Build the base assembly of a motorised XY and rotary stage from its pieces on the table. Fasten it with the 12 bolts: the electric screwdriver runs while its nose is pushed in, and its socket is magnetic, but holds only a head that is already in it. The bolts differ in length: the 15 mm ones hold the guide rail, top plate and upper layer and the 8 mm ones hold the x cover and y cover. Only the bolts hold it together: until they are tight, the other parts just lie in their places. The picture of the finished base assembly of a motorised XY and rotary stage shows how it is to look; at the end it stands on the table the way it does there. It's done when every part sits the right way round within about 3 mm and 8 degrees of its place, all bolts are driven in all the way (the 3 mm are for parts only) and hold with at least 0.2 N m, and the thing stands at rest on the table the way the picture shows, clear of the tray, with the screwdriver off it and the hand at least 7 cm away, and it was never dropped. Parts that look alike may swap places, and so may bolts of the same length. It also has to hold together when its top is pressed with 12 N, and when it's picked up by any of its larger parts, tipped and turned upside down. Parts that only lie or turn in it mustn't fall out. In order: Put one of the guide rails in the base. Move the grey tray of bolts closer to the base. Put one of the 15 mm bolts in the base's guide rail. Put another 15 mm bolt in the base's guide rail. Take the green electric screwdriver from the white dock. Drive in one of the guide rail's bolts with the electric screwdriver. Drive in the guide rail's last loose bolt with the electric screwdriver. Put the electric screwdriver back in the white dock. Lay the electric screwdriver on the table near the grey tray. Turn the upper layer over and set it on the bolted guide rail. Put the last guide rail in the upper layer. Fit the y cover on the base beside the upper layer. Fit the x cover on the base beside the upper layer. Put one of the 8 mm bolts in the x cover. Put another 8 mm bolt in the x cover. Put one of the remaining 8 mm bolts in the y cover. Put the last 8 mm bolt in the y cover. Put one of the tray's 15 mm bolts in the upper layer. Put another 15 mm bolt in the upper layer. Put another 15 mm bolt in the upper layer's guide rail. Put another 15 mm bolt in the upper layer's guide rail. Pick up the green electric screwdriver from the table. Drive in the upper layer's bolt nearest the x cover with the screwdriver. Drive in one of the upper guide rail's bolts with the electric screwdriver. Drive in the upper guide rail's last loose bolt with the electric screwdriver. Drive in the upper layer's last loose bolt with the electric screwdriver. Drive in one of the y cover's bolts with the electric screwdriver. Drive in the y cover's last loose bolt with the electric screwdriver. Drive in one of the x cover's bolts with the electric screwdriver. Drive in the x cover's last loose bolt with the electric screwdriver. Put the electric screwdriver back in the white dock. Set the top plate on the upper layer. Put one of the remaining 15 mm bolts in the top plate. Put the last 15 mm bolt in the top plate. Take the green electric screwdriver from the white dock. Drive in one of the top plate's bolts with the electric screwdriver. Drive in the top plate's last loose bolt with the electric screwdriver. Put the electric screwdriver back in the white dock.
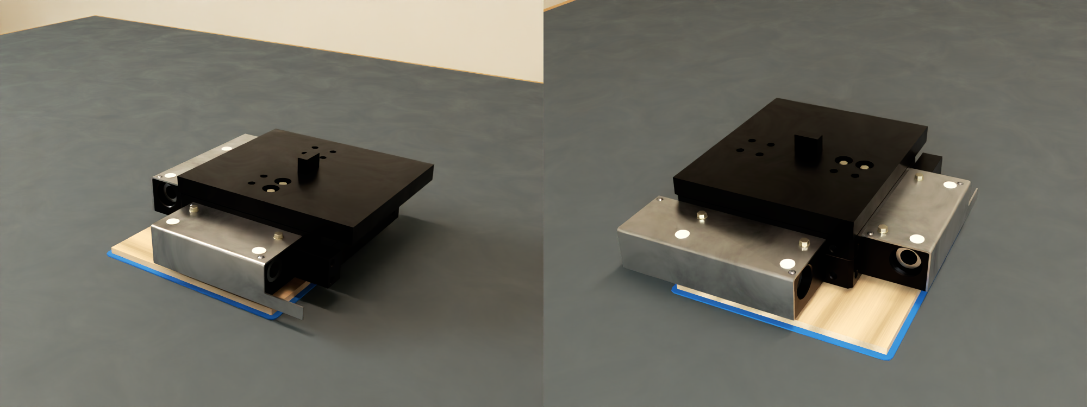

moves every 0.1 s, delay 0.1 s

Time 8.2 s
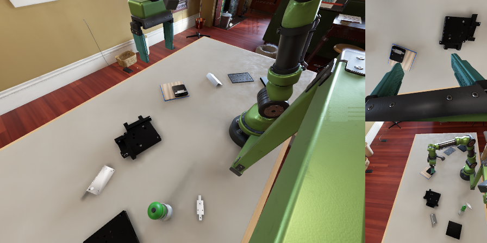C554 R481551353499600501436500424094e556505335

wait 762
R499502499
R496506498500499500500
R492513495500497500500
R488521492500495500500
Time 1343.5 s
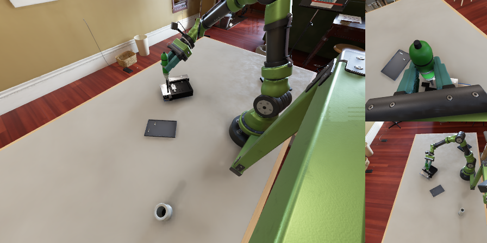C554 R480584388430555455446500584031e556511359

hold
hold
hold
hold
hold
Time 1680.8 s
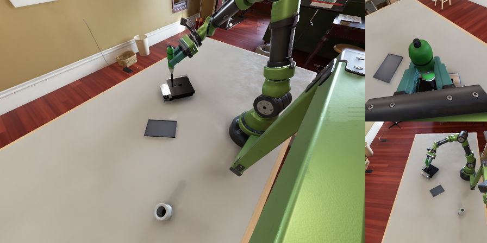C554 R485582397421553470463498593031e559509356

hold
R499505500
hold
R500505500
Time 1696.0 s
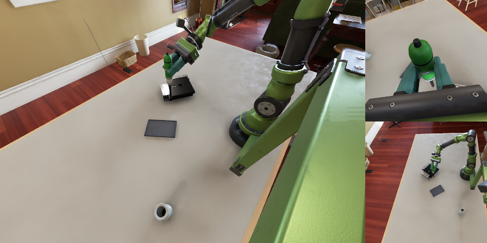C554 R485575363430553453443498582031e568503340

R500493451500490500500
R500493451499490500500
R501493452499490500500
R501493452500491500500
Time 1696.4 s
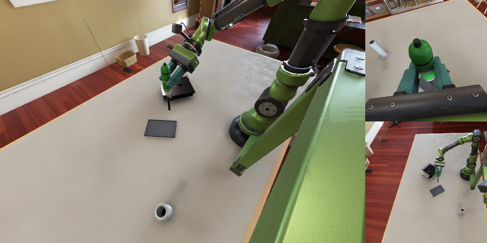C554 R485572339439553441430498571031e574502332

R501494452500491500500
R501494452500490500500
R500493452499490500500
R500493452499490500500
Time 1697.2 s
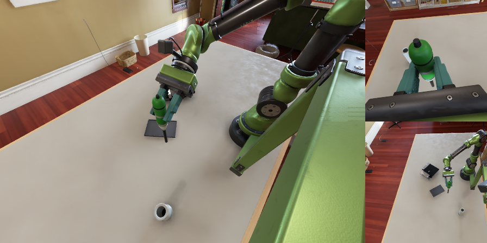C554 R486567299458554427413498549031e578502327

R501494452500491500500
R502495452499490500500
R502494453499490500500
R501493453500491500500
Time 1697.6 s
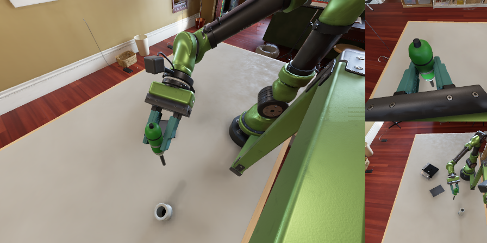C554 R486565277470554422406499535031e574502327

R500494454500491500500
R500496458500491500500
R500499465500493501500
R500503475499495501500
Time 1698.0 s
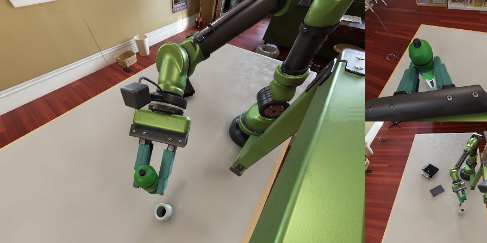C554 R487563257481555418402499521031e565503328

R500508485499497500500
R500515494
R500521499
R500527501
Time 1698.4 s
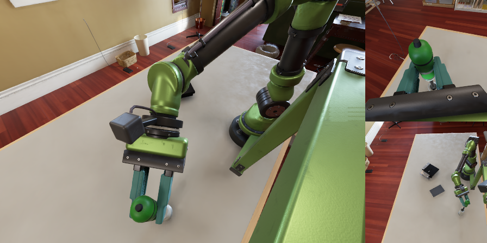C554 R487567249485554417401499516031e559504328

R499530501
R499532501e479507506
R500531501
R500527501
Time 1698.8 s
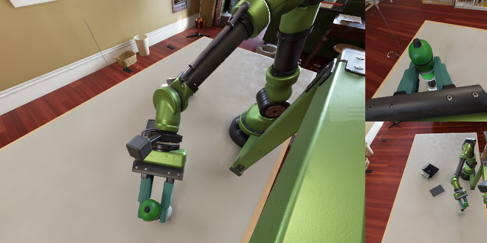C554 R487580249486554417401499516031e551507329

R501522501
R501516501
R500510500
R499506500
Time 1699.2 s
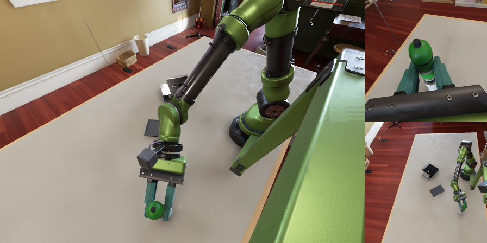C554 R487590249485554417401499516031e545509331

R500503500
hold
hold
hold
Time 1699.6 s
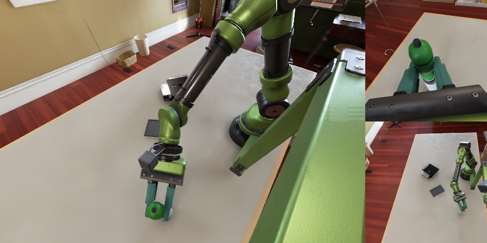C554 R487592249485554417401499516031e543510331

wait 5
R500500500
R500502500
R500504500
R500505500
R500505500
R500504500
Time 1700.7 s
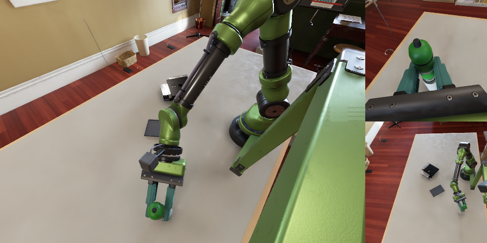C554 R487593249485554417401499516031e542511331

R500503500
R501502500
hold
hold
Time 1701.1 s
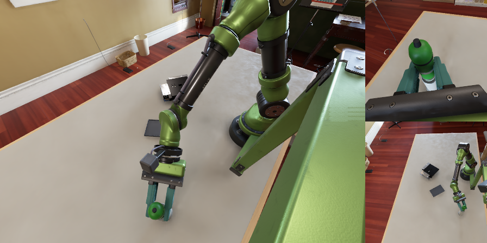C554 R486595249485554417401498517031e541511332

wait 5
R501501500500499499523
hold
hold
hold
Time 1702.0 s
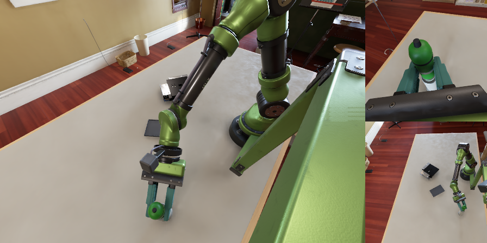C554 R486595249486554417401498516031e541512332

hold
hold
hold
hold
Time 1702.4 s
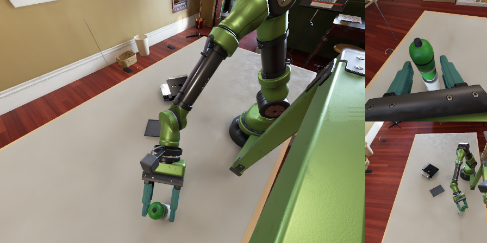C554 R487595249486554417401499516054e540512332

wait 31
R500500501
R501499504
R501499508
R502498512
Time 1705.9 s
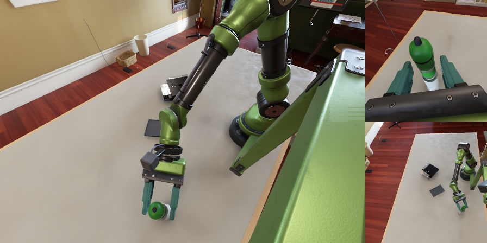C554 R487595250486554417401499516054e541511332

R503497516
R503497518
R503497517
R502497515
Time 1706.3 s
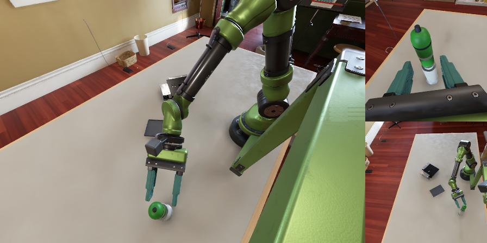C554 R488594257486554417401499516054e545510334

R502498511
R502499507
hold
hold
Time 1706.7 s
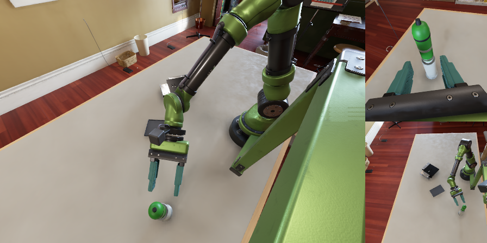C554 R489593262486554417401499516054e547508335

hold
hold
hold
hold
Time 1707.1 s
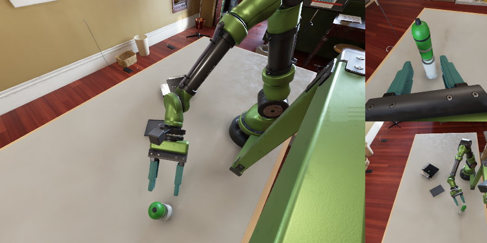C554 R489593262486554417401499516054e548508335

hold
hold
hold
hold
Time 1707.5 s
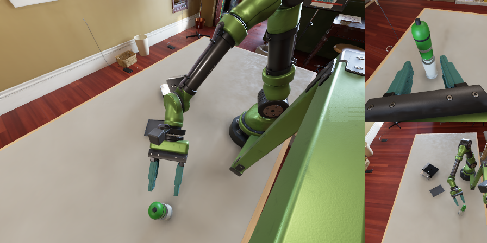C554 R489593262486554417401499516054e548508335

done
